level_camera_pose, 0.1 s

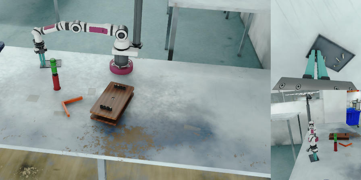R -622 1175 1780, 3 100 -6, 83 0 56, 6. Camera 1191, 2 62 79, 100 -4 0
R345794695503600494583500556006

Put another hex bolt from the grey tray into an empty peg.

R345791694505600494584499554000
